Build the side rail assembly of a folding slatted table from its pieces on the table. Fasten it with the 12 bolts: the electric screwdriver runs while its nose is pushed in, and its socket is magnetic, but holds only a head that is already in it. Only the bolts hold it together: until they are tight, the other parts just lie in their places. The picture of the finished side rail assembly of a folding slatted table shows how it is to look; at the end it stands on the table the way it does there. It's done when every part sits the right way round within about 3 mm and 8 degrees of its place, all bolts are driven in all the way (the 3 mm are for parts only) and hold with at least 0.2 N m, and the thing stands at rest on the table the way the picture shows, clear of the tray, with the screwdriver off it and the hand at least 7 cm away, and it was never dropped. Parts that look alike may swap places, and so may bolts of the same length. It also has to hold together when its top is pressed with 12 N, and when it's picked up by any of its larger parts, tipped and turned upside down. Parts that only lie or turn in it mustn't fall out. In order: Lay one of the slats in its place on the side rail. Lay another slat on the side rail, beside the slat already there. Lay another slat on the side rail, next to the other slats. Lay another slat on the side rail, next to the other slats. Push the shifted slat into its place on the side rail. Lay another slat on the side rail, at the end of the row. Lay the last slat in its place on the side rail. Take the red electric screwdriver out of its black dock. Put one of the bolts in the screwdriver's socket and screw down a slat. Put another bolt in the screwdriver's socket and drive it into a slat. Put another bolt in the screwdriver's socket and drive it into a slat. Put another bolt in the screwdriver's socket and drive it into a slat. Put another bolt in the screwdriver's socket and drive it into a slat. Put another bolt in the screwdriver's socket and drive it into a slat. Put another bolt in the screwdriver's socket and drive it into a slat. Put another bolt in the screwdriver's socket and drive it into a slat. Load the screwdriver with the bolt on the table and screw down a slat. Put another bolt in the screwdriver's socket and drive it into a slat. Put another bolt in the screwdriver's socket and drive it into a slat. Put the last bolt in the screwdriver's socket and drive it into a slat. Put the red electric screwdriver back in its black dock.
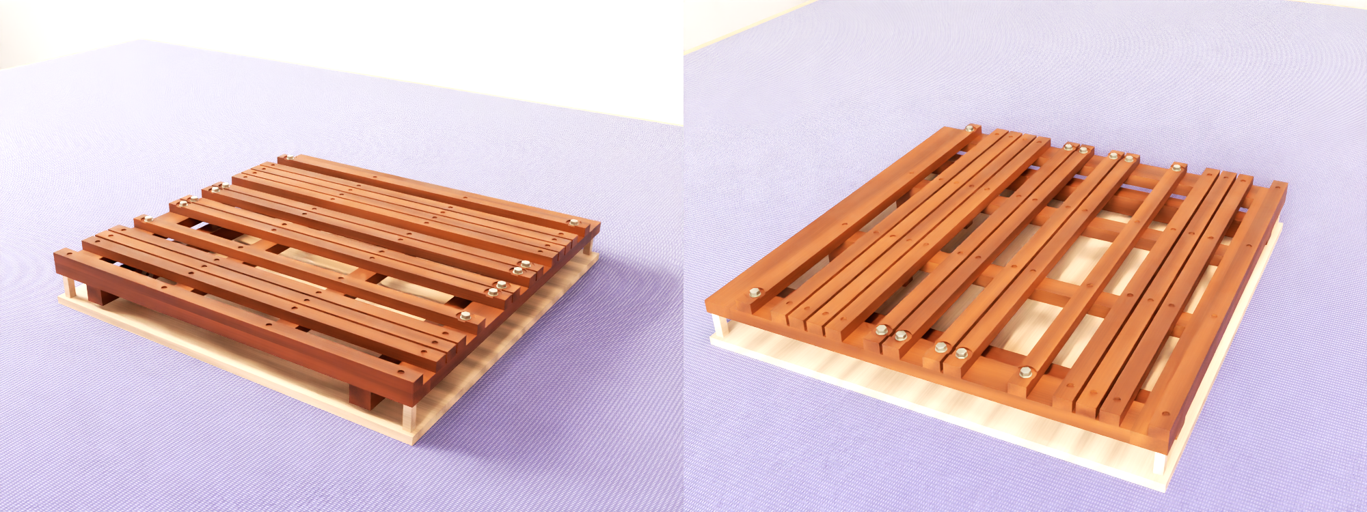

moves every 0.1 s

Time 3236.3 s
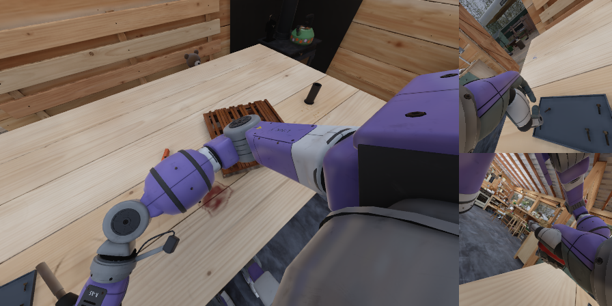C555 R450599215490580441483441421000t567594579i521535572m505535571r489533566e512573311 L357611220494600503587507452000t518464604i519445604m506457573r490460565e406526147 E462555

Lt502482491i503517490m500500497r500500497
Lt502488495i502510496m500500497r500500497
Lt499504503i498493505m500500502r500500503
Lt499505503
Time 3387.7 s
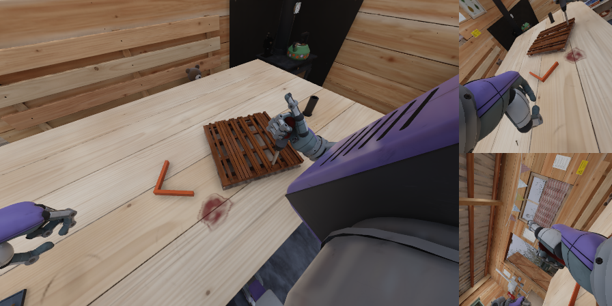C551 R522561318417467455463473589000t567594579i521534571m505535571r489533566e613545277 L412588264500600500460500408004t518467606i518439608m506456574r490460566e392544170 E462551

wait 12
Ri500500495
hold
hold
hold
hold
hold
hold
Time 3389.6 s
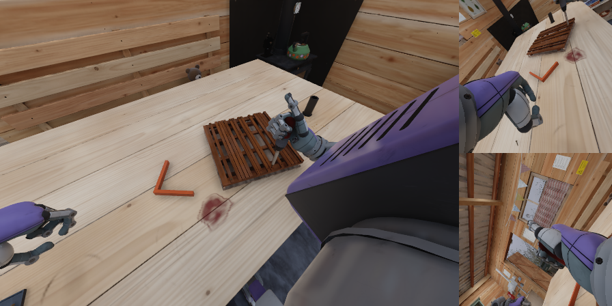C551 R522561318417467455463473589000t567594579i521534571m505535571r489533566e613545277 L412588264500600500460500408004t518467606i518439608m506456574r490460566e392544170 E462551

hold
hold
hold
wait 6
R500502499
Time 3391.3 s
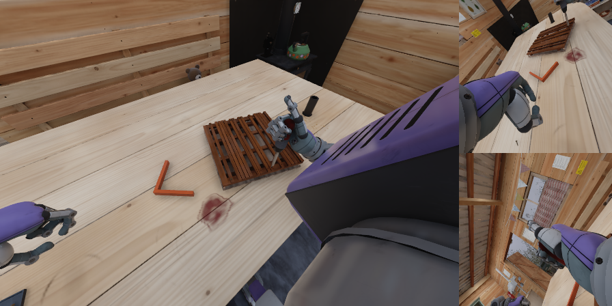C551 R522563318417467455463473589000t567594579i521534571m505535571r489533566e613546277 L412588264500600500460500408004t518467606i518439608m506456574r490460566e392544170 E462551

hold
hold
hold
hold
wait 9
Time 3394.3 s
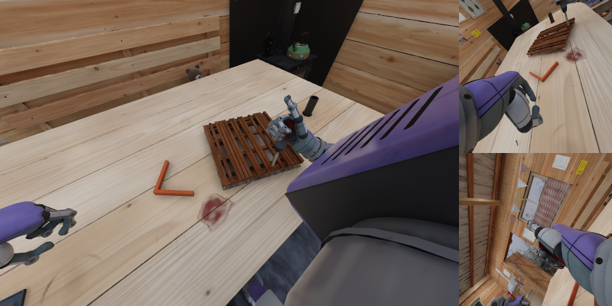C551 R522563318417467455463473589000t567594579i521534571m505535571r489533566e613546277 L412588264500600500460500408004t518467606i518439608m506456574r490460566e392544170 E462551

hold
hold
hold
hold
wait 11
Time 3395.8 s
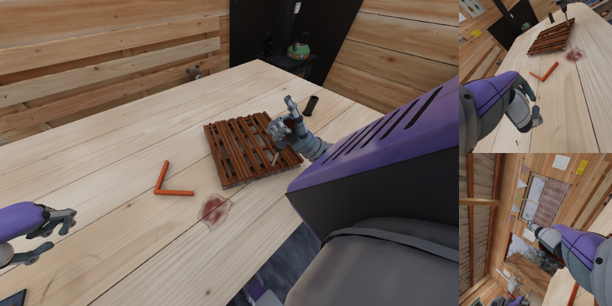C551 R522563318417467455463473589000t567594579i521534571m505535571r489533566e613546277 L412588264500600500460500408004t518467606i518439608m506456574r490460566e392544170 E462551

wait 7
R499501500
R499502500
R500503500
R500503500
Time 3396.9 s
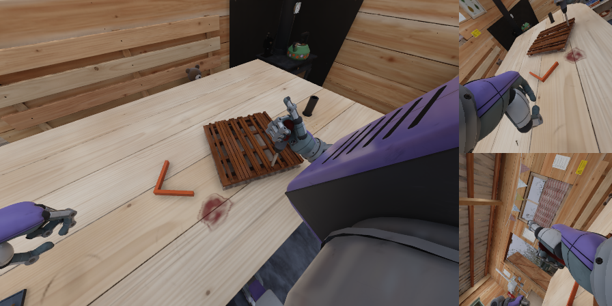C551 R522563318417467455463473589000t567594579i521534571m505535571r489533566e613546278 L412588264500600500460500408004t518467606i518439608m506456574r490460566e392544170 E462551

R500503500
R500504500
hold
R501503500
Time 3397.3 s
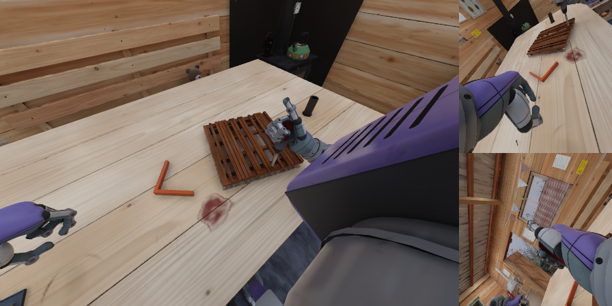C551 R522564318417468455463473589000t567594579i521534571m505535571r489533566e613546278 L412588264500600500460500408004t518467606i518439608m506456574r490460566e392544170 E462551

hold
hold
hold
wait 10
R499500500
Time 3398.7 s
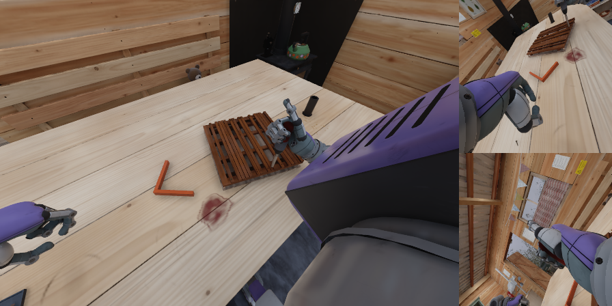C551 R522565318417467455463473589000t567594579i521534571m505535571r489533566e613546278 L412588264500600500460500408004t518467606i518439608m506456574r490460566e392544170 E462551

R499502500
R500504500
R500504500
R500504500
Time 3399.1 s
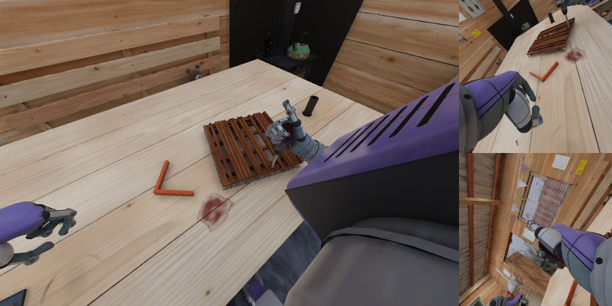C551 R522566318417467455463473589000t567594579i521534571m505535571r489533566e612547279 L412588264500600500460500408004t518467606i518439608m506456574r490460566e392544170 E462551

R500505500
hold
hold
hold
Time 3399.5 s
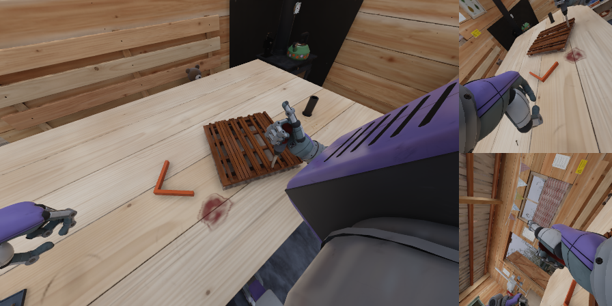C551 R522566318417468455463472589000t567594579i521534571m505535571r489533566e612547279 L412588264500600500460500408004t518467606i518439608m506456574r490460566e392544170 E462551

R501503501
R501504501
hold
hold
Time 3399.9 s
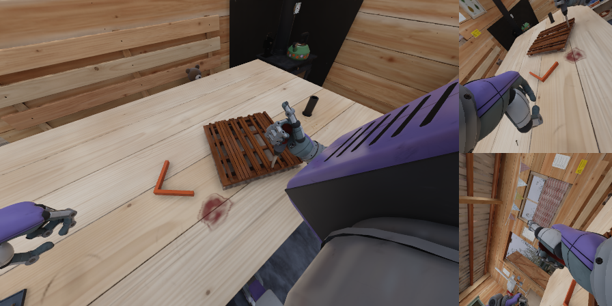C551 R522567318417468455463472589000t567594579i521534571m505535571r489533566e612547279 L412588264500600500460500408004t518467606i518439608m506456574r490460566e392544170 E462551

hold
hold
hold
R501504501
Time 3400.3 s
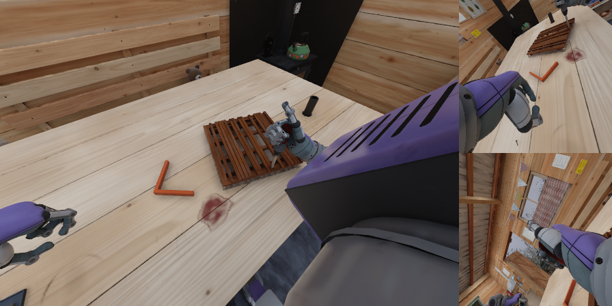C551 R522567318417468455463472589000t567594579i521534571m505535571r489533566e612547279 L412588264500600500460500408004t518467606i518439608m506456574r490460566e392544170 E462551

hold
hold
hold
hold
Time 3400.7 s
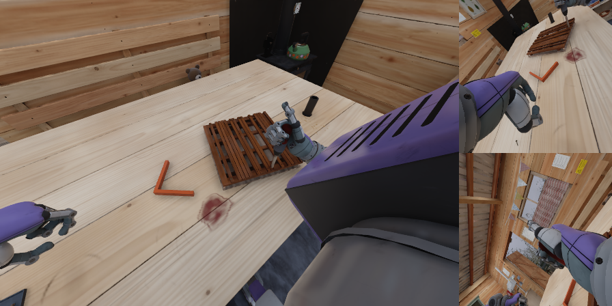C551 R522567318417468455463472589000t567594579i521534571m505535571r489533566e612547280 L412588264500600500460500408004t518467606i518439608m506456574r490460566e392544170 E462551

hold
hold
hold
R500504501
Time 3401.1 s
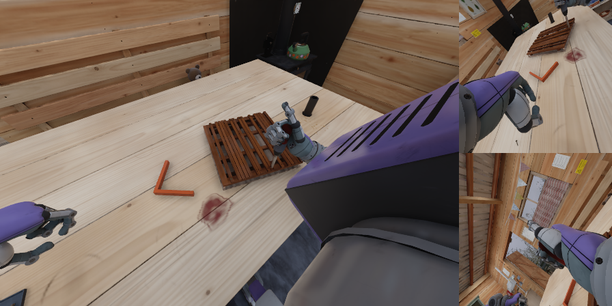C551 R522567318417468455463473589000t567594579i521534571m505535571r489533566e612547280 L412588264500600500460500408004t518467606i518439608m506456574r490460566e392544170 E462551

hold
R501503501
hold
hold
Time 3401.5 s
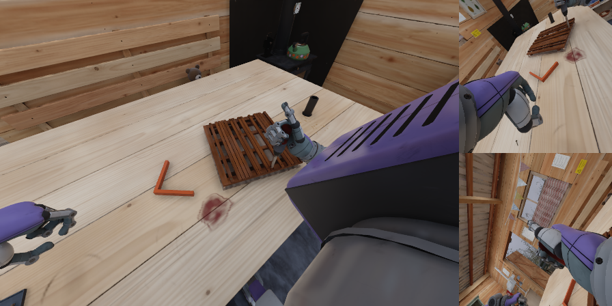C551 R522567318417468455463473589000t567594579i521534571m505535571r489533566e612547280 L412588264500600500460500408004t518467606i518439608m506456574r490460566e392544170 E462551

hold
R501504500
hold
R501503501
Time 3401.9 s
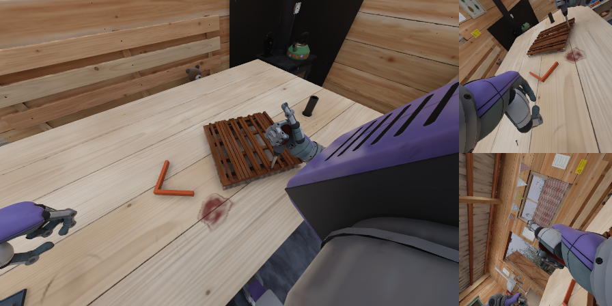C551 R522567318417468455463472589000t567594579i521534571m505535571r489533566e612547280 L412588264500600500460500408004t518467606i518439608m506456574r490460566e392544170 E462551

hold
R501503501
hold
R501504501
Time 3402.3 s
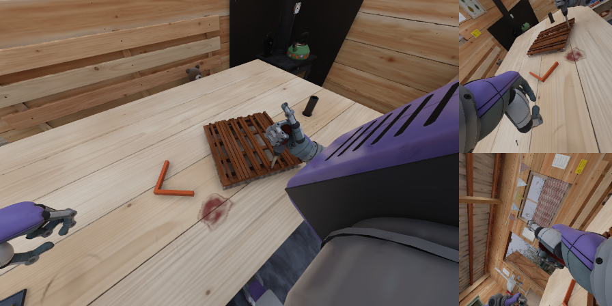C551 R522567318417468455463473589000t567594579i521534571m505535571r489533566e612547280 L412588264500600500460500408004t518467606i518439608m506456574r490460566e392544170 E462551

hold
hold
hold
hold
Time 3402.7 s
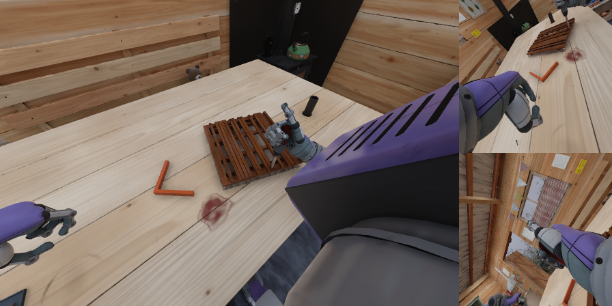C551 R522568318417468455463473589000t567594579i521534571m505535571r489533566e612548280 L412588264500600500460500408004t518467606i518439608m506456574r490460566e392544170 E462551

hold
hold
R501503500
R501504500
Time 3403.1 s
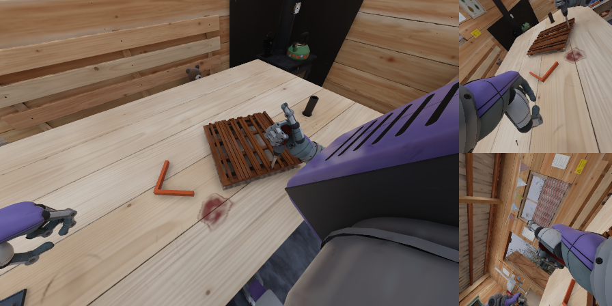C551 R522568318417468455463473589000t567594579i521534571m505535571r489533566e612548280 L412588264500600500460500408004t518467606i518439608m506456574r490460566e392544170 E462551

hold
R501503501
hold
hold
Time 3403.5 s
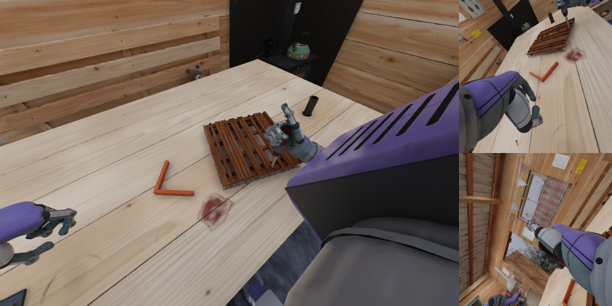C551 R522568318417468455463472589000t567594579i521534571m505535571r489533566e612548280 L412588264500600500460500408004t518467606i518439608m506456574r490460566e392544170 E462551

hold
R501504501i500500495
Rm500502492
hold
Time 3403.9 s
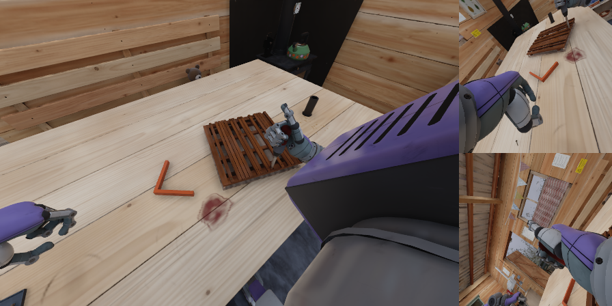C551 R522568318417468455462472588000t567594579i521534571m505535571r489533566e612548280 L412588264500600500460500408004t518467606i518439608m506456574r490460566e392544170 E462551

hold
hold
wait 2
Re500517483
hold
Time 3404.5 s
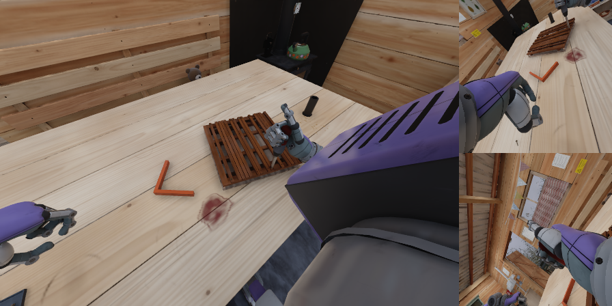C551 R522568318417468455463472589000t567594579i521534571m505535571r489533566e612550278 L412588264500600500460500408004t518467606i518439608m506456574r490460566e392544170 E462551

hold
hold
R501503501
R501501500499499501500
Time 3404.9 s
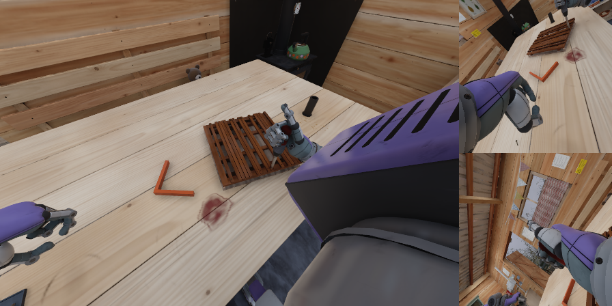C551 R522568318417468455462472589000t567594579i521534571m505535571r489533566e612552276 L412588264500600500460500408004t518467606i518439608m506456574r490460566e392544170 E462551

R501498499499497501500
R502498499499495500500
R502499499499494500500
R501500500499498501500
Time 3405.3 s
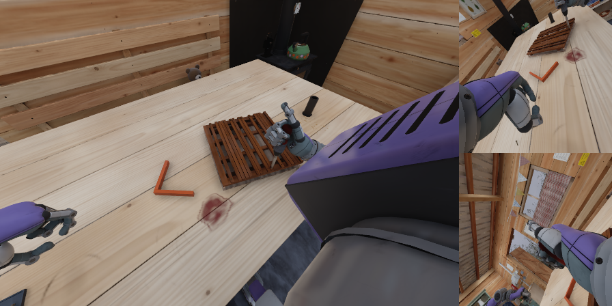C551 R522567317420468449456473586000t567594579i521534571m505535571r489533566e612550278 L412588264500600500460500408004t518467606i518439608m506456574r490460566e392544170 E462551

R500499501500502501500
R500498500500503500500
R500497500
R500496500
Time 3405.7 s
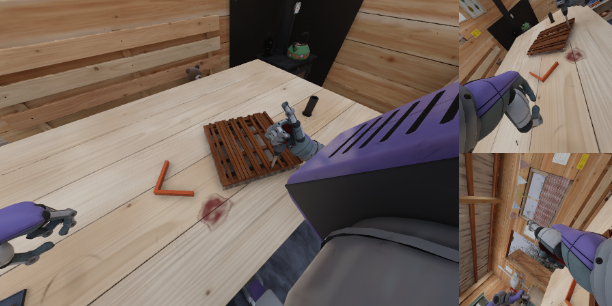C551 R522566317419467452459473587000t567594579i521534571m505534570r489533566e612550277 L412588264500600500460500408004t518467606i518439608m506456574r490460566e392544170 E462551

R500495499
hold
hold
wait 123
R500498500 L498500501500498500500i500501499
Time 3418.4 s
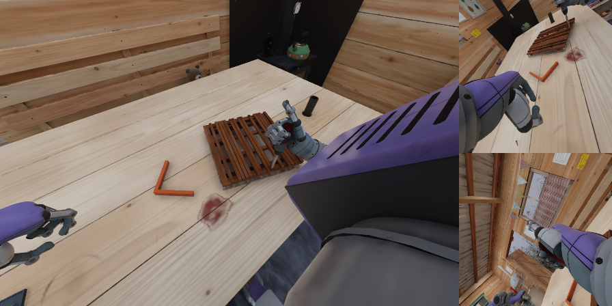C551 R522566317419467452459473587000t567594579i521534571m505534570r489533566e612550276 L412588264500600500460500408004t518467606i518439608m506456574r490460566e392544170 E462551

R500491500 L492501503500491501500i500501500
R499482499501500500500 L485502506500483501500
R495475494504500499500 L479503507500475501500t500497499i500503499m500500499r500500499
R489475486509501498500 L473503509501468501500t500500501i500501500m500500501r501500500
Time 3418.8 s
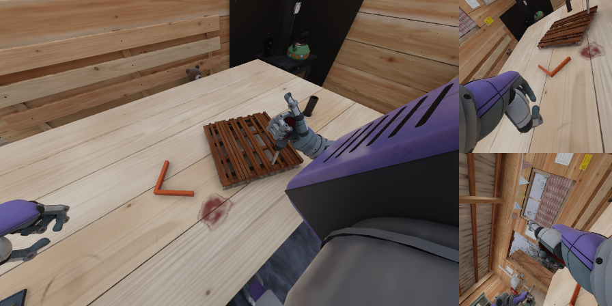C551 R522559316419468451459471587000t567594579i521534571m505534570r489533566e614547274 L407589266499600499481499402003t518467606i518440608m506456574r490460566e392544169 E462551

R481489472518502497500 L471502510502466501500t500499501
R474506462524502497500 L471501510502467502500t500501501m500500501
R470514459527500497500 L471501511501466502500t500499500
R468516458528498497500 L471501511501465501500t500500499
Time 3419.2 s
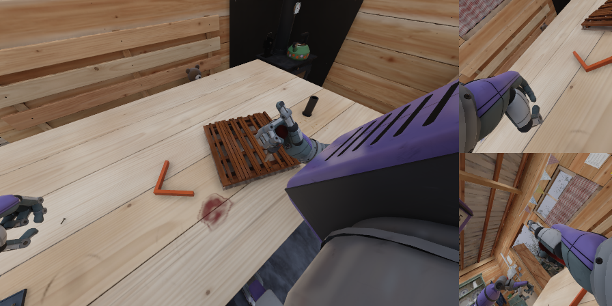C551 R511560302417487446459448575000t567594579i521534571m505534570r489533566e613551271 L394589270497600500531501405002t518466607i518441608m506456574r491460566e392547172 E462551

R468517459528497496500 L471501511502466501500t500499500
R467518459528496497500 L470502511502466502500i500501500
R468518458527493497500 L470502511502466502500e498514529
R468517458527492497500 L471503511502466502500
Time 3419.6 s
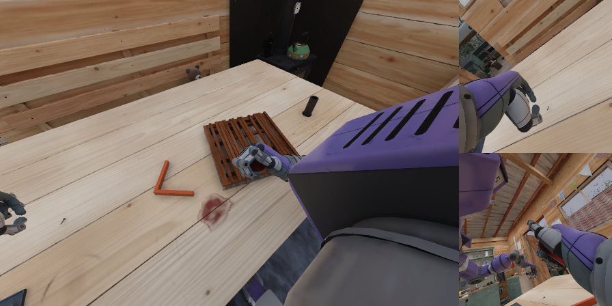C551 R498568284421511440454425547000t567594579i521534571m505534570r489533566e609558277 L382590275496600502572504431001t518465606i518441608m507456574r491460566e391553182 E462551

R468517459527490497500 L472510511502467502500
R469517460526489498500 L476518510502471501500
R469518460525487498500e473519532 L484528507501481501500
R469518460524486497500 L493534503500491501500
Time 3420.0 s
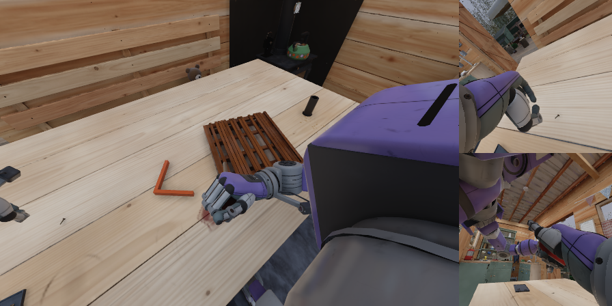C551 R485576266430535437449415510000t567594579i521534571m505534570r489533566e600566288 L372597279494600502593507465001t518465606i518441608m507456574r491460566e393560193 E462551

R469518460523485497500e460526531 L498535501500497501500
R469518462522484498500 L499533500
R469517460521482498500 L500529499
R470517460520481498500i500500495 L501523499500500500500
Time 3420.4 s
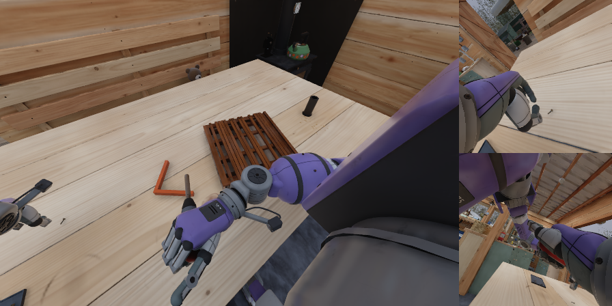C551 R472584249446555436450418472000t567594579i521534571m505534570r489533566e580577302 L371610279493600502594507467001t518465606i518441608m507456574r491460566e395565193 E462551

R469518459519479498500e425517529 L501514499
R467519458518478498500
R467520459516477497500
R468520460514477497500
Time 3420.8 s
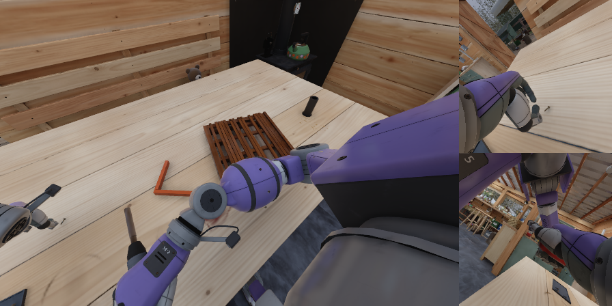C551 R461592233463569438461428443000t567594579i521534570m505534570r489533566e548585309 L371614279493600502594507467001t518465606i518441608m507456574r491460566e396567193 E462551

R469518460513477498500
R472515464511480498500
R479511473508484498500
R486508482505489499500e462493493 L500500500
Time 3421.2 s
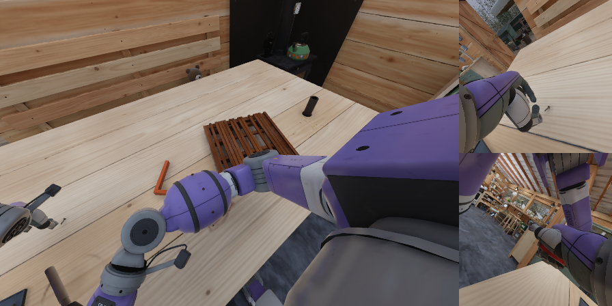C551 R449600216486580441481440423000t567594579i521534570m505534570r489533566e518586304 L372614279493600502594507467001t518465606i518441608m507456574r491460566e396567193 E462551

R494504492
R498501498501499500500
hold
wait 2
R500499500501500501500
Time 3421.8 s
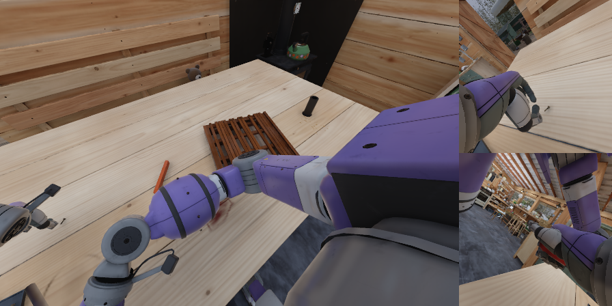C551 R448601214489581442484441421000t567594579i521534570m505534570r489533566e513585303 L371614279493600502594507467001t518465606i518441608m507456574r491460566e396567193 E462551

hold
hold
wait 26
L500505501
L500511502
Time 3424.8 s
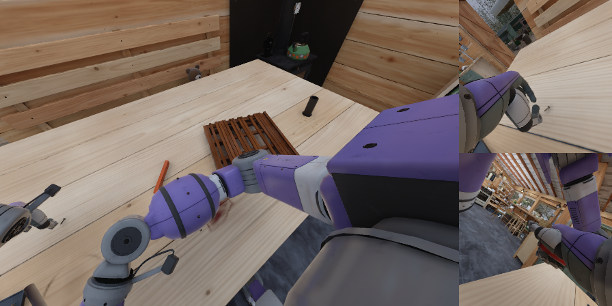C551 R448601214489581442485441421000t567594579i521534570m505534570r489533566e513585303 L371615279493600502594507467001t518465606i518441608m507456574r491460566e396567193 E462551

L500516504e502503504
L500517505
L500514503
L501512501
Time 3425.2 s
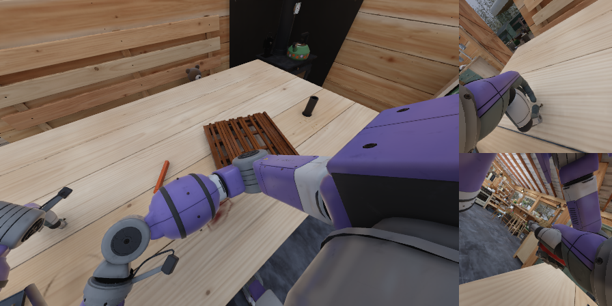C551 R448601214489581442485441421000t567594579i521534570m505534570r489533566e513585303 L371622280493600502594507467001t518465606i518441608m507456574r491460566e397569195 E462551

L500509501
L500508500
L500506500
L500506500
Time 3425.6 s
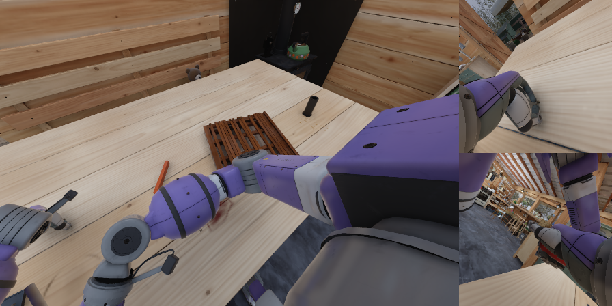C551 R448601214489581442485441421000t567594579i521534570m505534570r489533566e513585303 L371625281493600502594507467001t518465606i518441608m507456574r491460566e398570195 E462551

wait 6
Lt501500502
hold
Lt501501502
Lt501501501
Lt500498500i500503499m500500499r499500499
Lt501496498i501505497m500500497r499500497
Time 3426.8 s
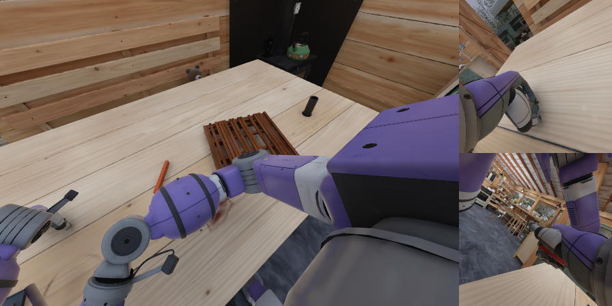C551 R447601214489581442485441421000t567594579i521534570m505534570r489533566e513585303 L371625281493600502594507467001t517465606i518442608m507456574r490460566e398571196 E462551

Lt501495498i501506497
Lt501495498m500500497r500500497
Lm500500497r500500497
Li500502500m500500497
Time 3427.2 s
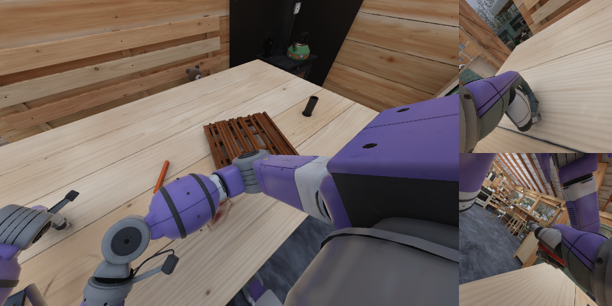C551 R448601214489581442485441421000t567594579i521534570m505534570r489533566e513585303 L371626281493600502594507467000t518461603i519446605m507456570r490460562e398571196 E462551

Lm500500497r500500497
Lt500497500i500503499m500500497r500499497
Lm500500497
Lm500500497r500499497
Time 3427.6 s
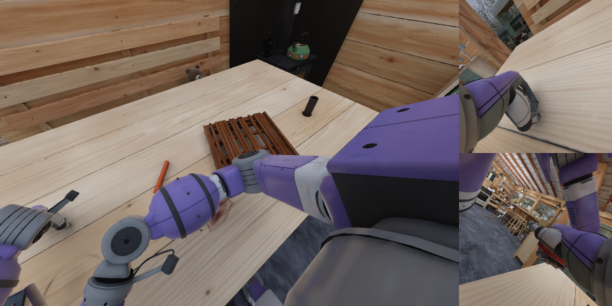C551 R447601214489581442485441421000t567594579i521534570m505534570r489533566e513585303 L371625281493600502594508467000t518460604i519447606m507456566r490459559e398571196 E462551

Li501504499m500500497r500499498
Lr500499498
Lm500499498r500499499
Lt501496499r500499499
